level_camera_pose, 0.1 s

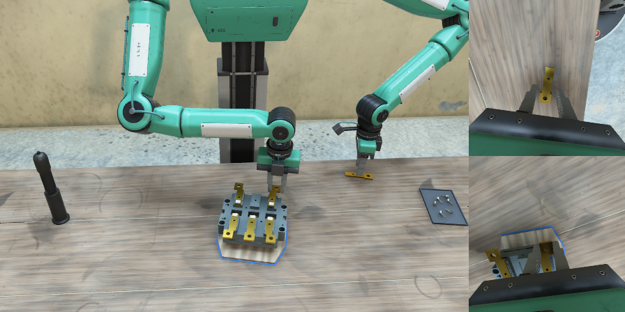R 116 780 904, 0 100 0, 99 0 -15, 23. L 393 827 1055, 0 100 0, 18 0 98, 36. Camera 864, 0 60 80, 100 0 0
R529695476500600500599500485023 L598707514500600500518500598036

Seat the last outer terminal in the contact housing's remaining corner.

R529696476500600500599500485000
